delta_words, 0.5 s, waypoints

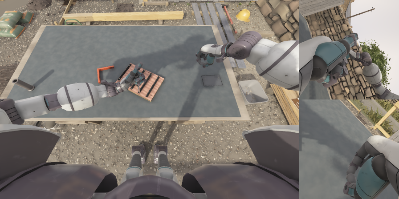R 328 552 472, 0 100 0, -42 0 91, 0, tips 25 50 133, 29 64 134, 9 56 79. L -15 497 303, 81 -33 -49, -49 7 -87, 0, tips 84 -118 98, 31 -45 82, 7 -42 72. Base. Head 0 68. Camera 725, 0 93 38, 100 0 0

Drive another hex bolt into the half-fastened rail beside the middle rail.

R right 0t501503498i500498500m500500500 L left 2 tipaway 0t499500500i500498496m500496498 B500500500
